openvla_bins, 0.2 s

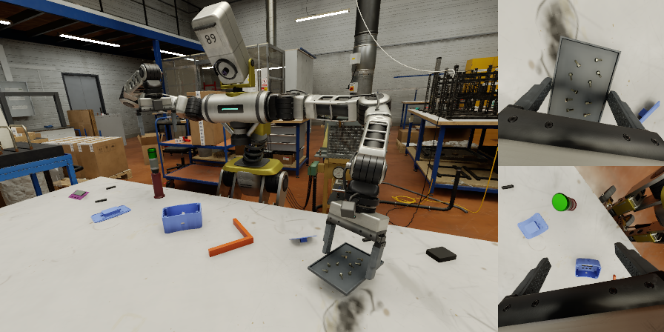R -349 -139 903, 4 96 28, 83 -19 53, 110. L 221 211 523, -15 98 14, -59 -20 78, 96. Base. Camera 406, -5 -96 -28

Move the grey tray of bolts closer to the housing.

128 128 128 128 128 128 255 114 127 139 130 158 136 198 128 128 128
